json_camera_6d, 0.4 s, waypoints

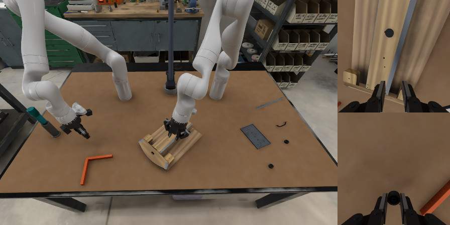R -442 114 804, 10 63 77, 78 43 -46, 21. L 25 113 752, -19 66 73, 86 47 -21, 28. Camera 772, 0 -65 -76
{"right": {"position": [-0.442, 0.114, 0.804], "rotation": [0.621, -0.645, 0.445, 0.777, 0.435, -0.455], "gripper": 0.021}, "left": {"position": [0.025, 0.113, 0.752], "rotation": [0.483, -0.585, 0.652, 0.856, 0.473, -0.210], "gripper": 0.028}}

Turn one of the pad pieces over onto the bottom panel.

{"right": {"position": [-0.359, 0.120, 0.784], "rotation": [0.804, -0.594, 0.038, 0.471, 0.595, -0.651], "gripper": 0.017}, "left": {"position": [0.046, 0.116, 0.745], "rotation": [0.105, -0.663, 0.742, 0.899, 0.383, 0.214], "gripper": 0.031}}
